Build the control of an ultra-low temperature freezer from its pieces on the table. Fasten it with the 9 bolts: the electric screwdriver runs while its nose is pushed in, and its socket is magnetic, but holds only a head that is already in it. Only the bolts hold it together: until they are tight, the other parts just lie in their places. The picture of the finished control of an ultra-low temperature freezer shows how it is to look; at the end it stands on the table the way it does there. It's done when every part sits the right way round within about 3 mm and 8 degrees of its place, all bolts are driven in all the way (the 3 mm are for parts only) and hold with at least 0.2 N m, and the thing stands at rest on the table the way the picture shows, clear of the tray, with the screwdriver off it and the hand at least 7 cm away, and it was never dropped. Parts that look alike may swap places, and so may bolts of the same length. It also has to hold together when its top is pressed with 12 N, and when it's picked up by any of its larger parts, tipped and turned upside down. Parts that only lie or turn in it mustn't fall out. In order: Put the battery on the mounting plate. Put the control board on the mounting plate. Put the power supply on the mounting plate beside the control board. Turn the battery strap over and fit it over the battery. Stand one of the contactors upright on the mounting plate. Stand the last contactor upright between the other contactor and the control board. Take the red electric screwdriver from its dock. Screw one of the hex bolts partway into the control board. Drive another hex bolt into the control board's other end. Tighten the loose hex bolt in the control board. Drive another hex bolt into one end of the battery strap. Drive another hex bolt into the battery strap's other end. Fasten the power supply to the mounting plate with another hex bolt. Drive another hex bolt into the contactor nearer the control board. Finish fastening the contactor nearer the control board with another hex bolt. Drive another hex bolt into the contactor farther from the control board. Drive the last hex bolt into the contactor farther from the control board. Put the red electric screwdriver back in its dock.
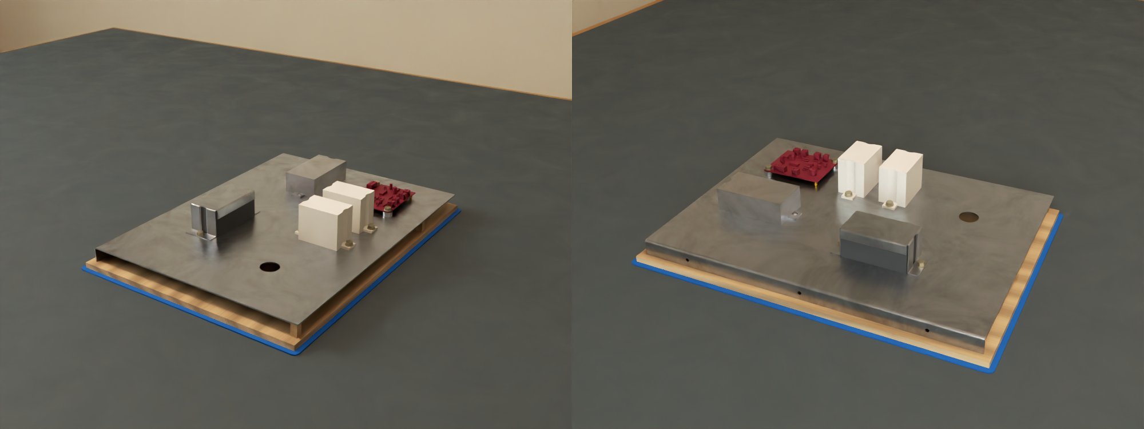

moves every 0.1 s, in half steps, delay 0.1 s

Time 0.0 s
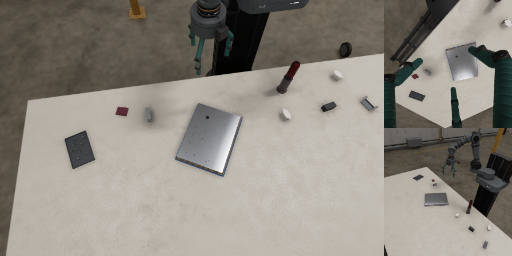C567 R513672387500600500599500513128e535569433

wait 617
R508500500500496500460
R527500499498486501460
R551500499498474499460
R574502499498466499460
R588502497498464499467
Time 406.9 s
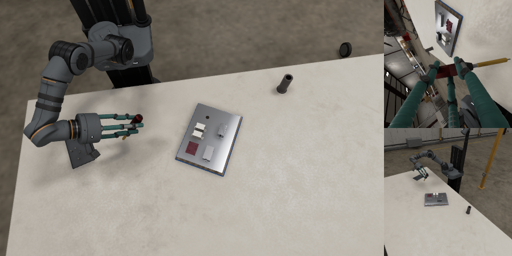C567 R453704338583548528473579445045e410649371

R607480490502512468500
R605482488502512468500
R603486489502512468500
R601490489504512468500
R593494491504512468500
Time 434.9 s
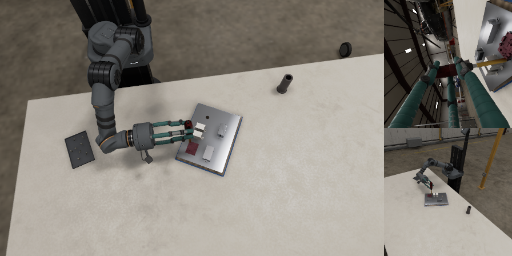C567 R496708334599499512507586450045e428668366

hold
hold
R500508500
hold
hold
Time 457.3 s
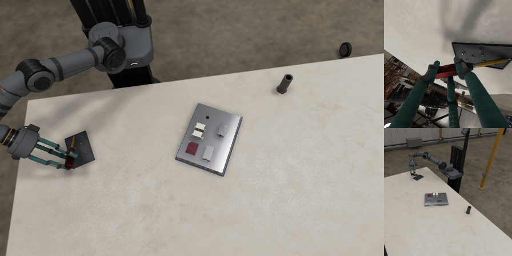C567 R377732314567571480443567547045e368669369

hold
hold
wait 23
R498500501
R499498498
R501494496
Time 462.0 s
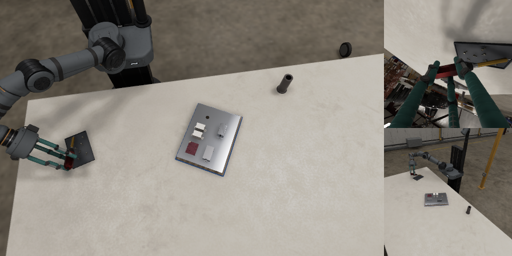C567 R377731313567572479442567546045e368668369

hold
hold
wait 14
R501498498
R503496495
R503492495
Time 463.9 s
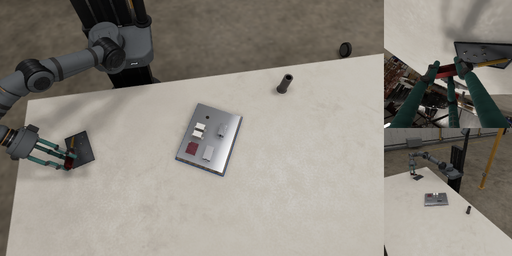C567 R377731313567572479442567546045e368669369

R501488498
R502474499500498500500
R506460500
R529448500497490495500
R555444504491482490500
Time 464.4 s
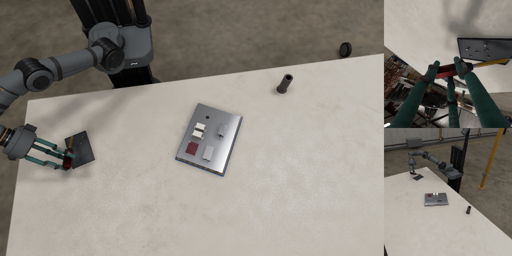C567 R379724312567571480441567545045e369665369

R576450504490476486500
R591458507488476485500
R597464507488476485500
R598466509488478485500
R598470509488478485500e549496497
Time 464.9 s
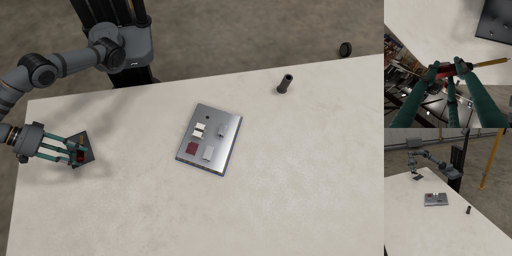C567 R401713313579561488443579524045e380659368

R597474507488480485500
R599476506488482485500
R599476506487482483500
R597478507485482483500
R597480507485484483500
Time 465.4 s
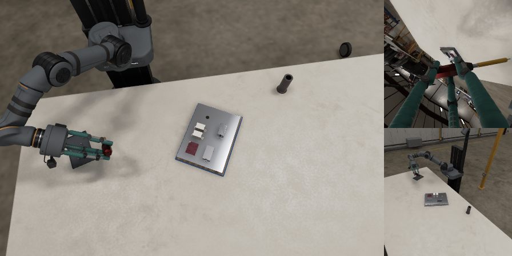C567 R427706315588547496453588504045e393658367

R597480507485486483500
R599482506485486483500
R599484506483486484500
R599486506483486484500e553514498
R597486507483488482500
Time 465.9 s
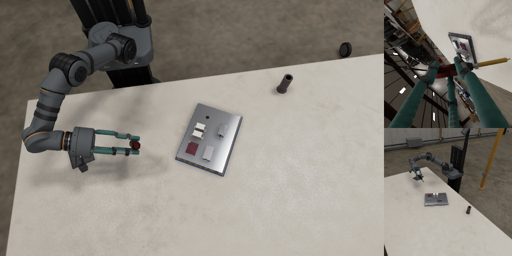C567 R451702317594535502466593487045e404659367

R600486508482488480500
R600488508482490480500
R599490506482490480500
R597490507482492480500
R595492506480492479500
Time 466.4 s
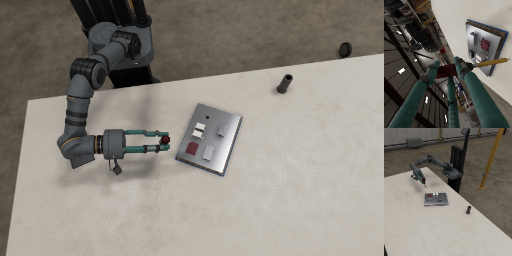C567 R481699319598516509487593466045e420664365

R586496506480494479500e550534495
R576500504482494480500
R552510502485498483500
R529522500491500488500
R510524499497500495500
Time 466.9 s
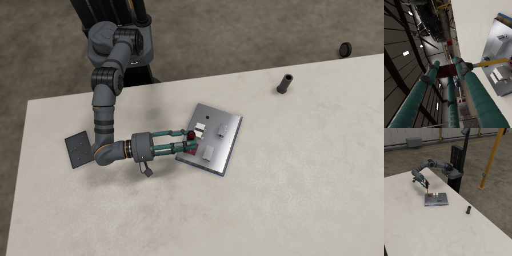C567 R501700320599501513505587451045e430673363

R502520499
R499514498
R500510500
R500506500
hold
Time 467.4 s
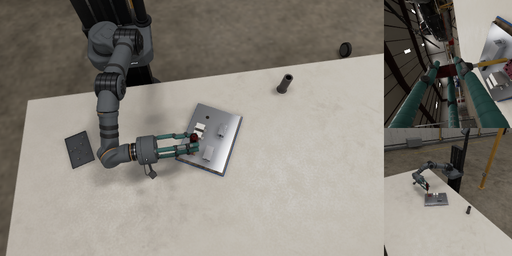C567 R501705320599500513507587451045e430676361

R498500501
hold
hold
hold
hold
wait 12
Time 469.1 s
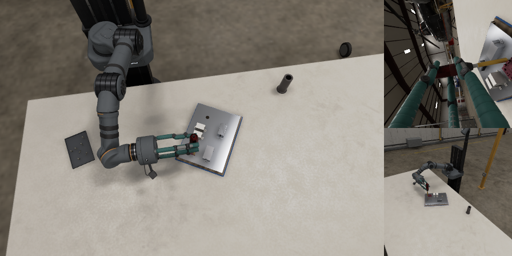C567 R501705320599500513506587451045e430676361

hold
hold
hold
hold
hold
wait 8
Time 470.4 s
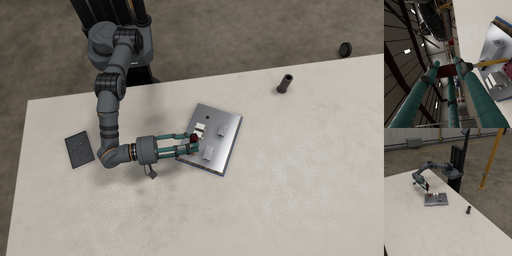C567 R501705320599500513506587451045e430676361

hold
hold
hold
hold
hold
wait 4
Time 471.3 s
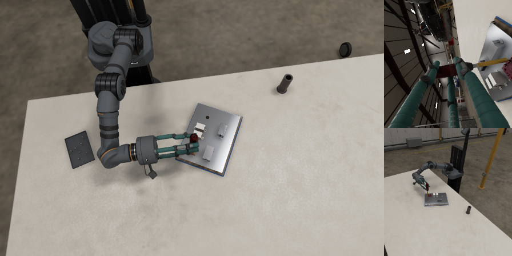C567 R501705320599500513506587451045e430676361

hold
hold
hold
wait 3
R500500500
R502502499
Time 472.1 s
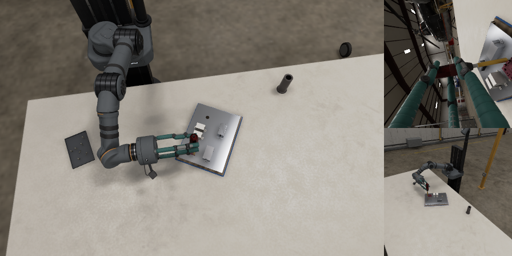C567 R501705320599500513506587451045e430676361

hold
R500502500
hold
R498502501
R500502500
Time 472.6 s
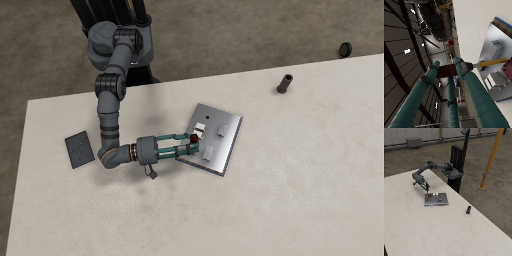C567 R501706320599500513506587451045e430677361

R500502500
R501502502
R501502502
R500502500
R500502500
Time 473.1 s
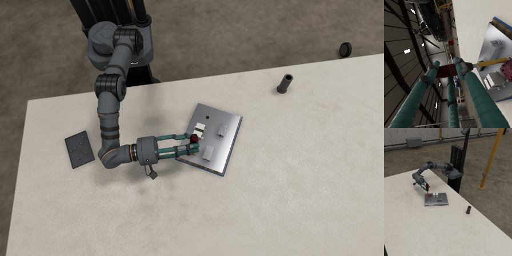C567 R501707320599500513506587451045e430677361

R498502501
hold
R500500500
R500502500
hold
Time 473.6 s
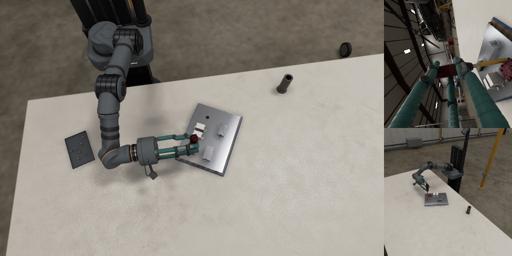C567 R501707320599500513506587451045e430678361

hold
hold
hold
hold
hold
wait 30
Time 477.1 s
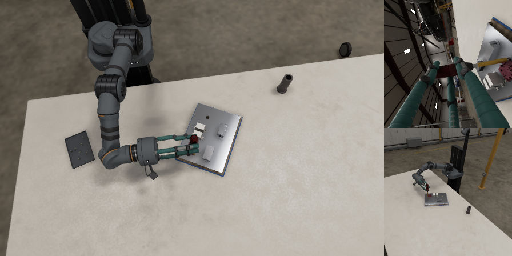C567 R501708320599500513506587451045e430678361

hold
hold
hold
R500502500
R501504502
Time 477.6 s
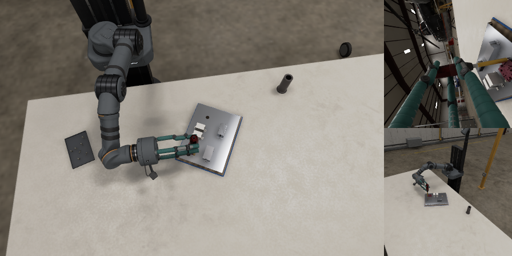C567 R501708320599500513506587451045e430678361

R501506502
R501510502
R502512499
hold
R502510501
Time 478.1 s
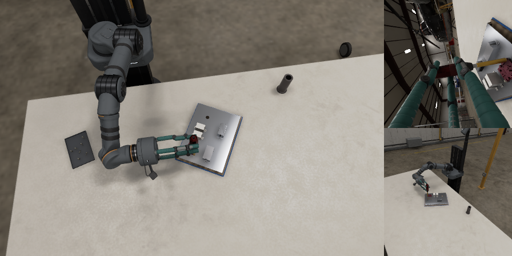C567 R501708320599500513507587451045e430678360

hold
hold
hold
R502510501
hold
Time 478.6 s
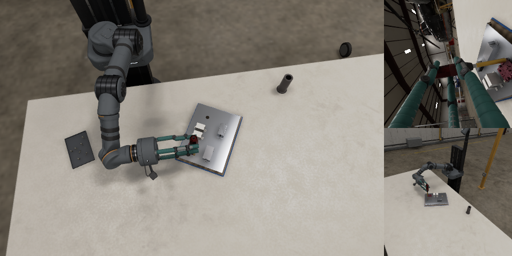C567 R501708320599500513507587451045e430678360

hold
hold
hold
hold
hold
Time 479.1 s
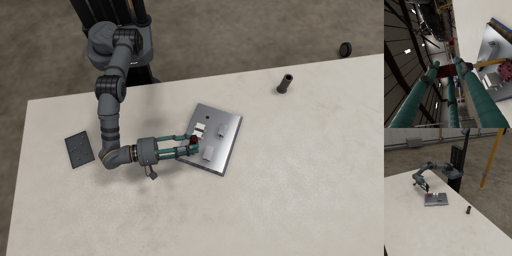C567 R501709320599500513507587451045e430678360

hold
hold
R502510499
hold
hold
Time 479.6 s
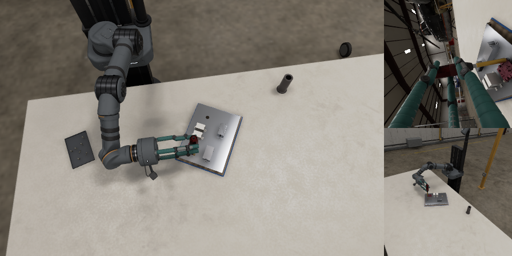C567 R501709320599500513507587451045e430679360

hold
hold
hold
hold
hold
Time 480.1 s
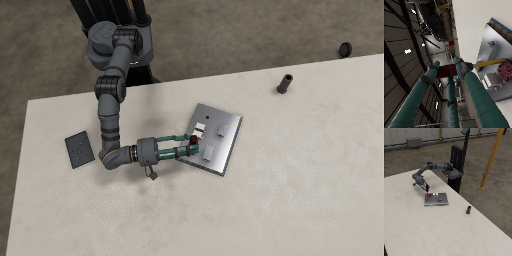C567 R501709320599500513507587451045e430679360

hold
R500510500
hold
hold
hold
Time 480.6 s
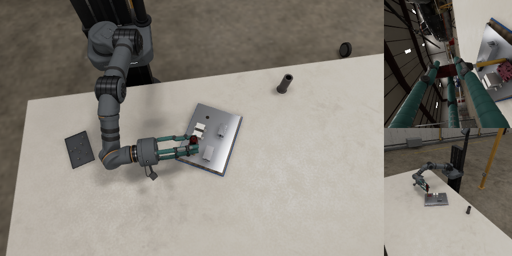C567 R501709320599499513507587451045e430679360

hold
hold
hold
hold
hold
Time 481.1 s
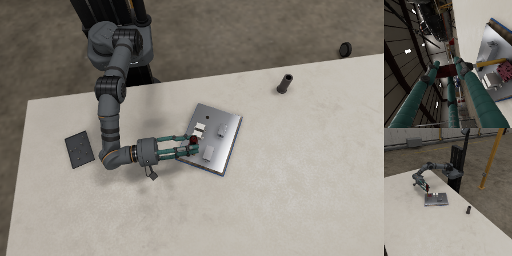C567 R501709320599499513507587451045e430679360

hold
R502510499
hold
hold
hold
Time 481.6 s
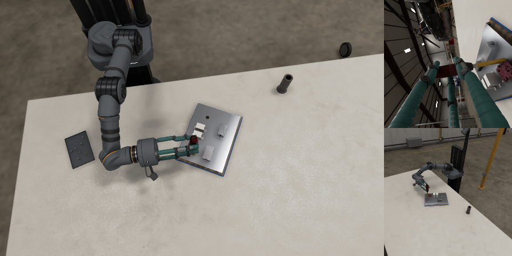C567 R501709320599499514507587451045e430679360

hold
hold
hold
hold
hold
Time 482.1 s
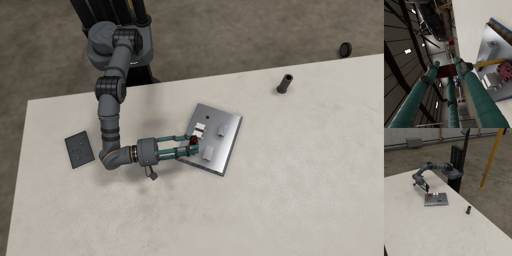C567 R501709320599499513507587451045e430679360

hold
hold
hold
hold
hold
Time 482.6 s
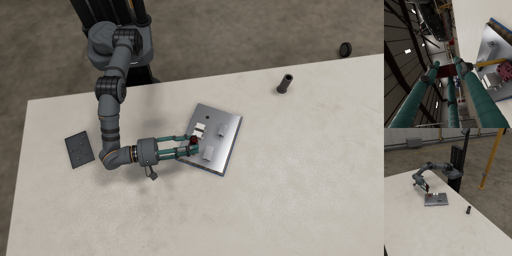C567 R501709320599499513507587451045e430679360

hold
hold
hold
hold
hold
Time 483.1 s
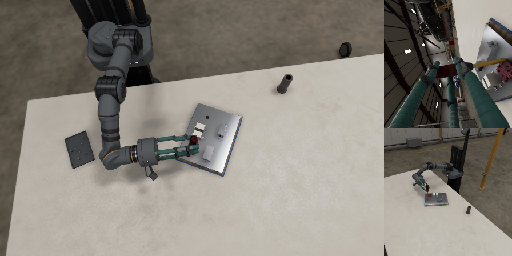C567 R501709320599499513507587451045e430679360

hold
hold
hold
hold
hold
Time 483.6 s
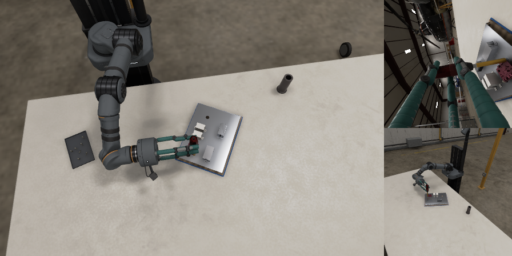C567 R501709320599499513507587451045e430679360

hold
hold
R501504502
R501500502
R502498499
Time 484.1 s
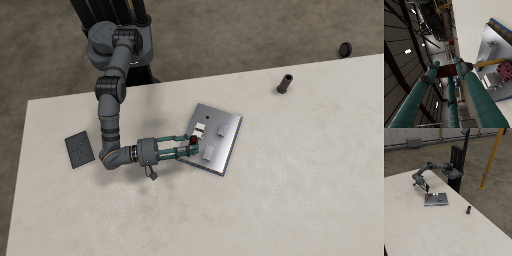C567 R501709320599499513507587451045e430679360

R502494499
R500490500
R498484499
R497474497
R496476501500504500500
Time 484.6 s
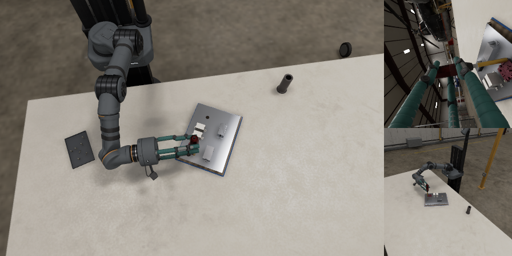C567 R501707319599500513506587451045e430676361

R498476507501510502500
R495476520499518504500
R490478534499528504500e506434583
R486486547499536504500
R485496554500540500500
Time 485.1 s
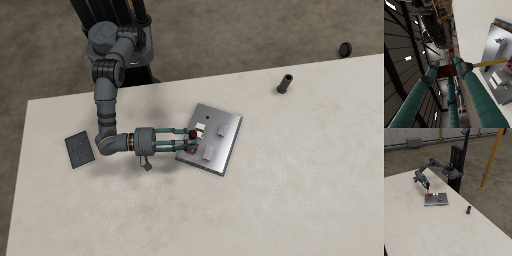C567 R500701323600503499497587450045e431666372

R486508549499536498500
R489518536499528496500
R492520523499520496500
R496518509
R499514502
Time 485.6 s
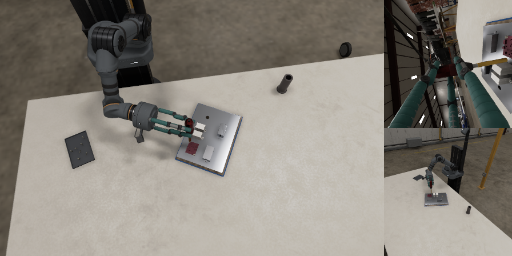C567 R496704334594500467483586453045e431656392

R500510500
R501506502499500498500
R501502502
hold
hold
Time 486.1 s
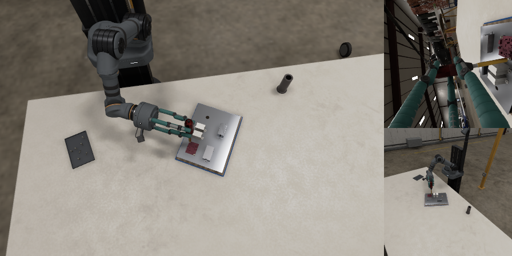C567 R496706334594500467484586452045e431657391

hold
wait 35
R500500500
R500502500
R500504500
R498504501
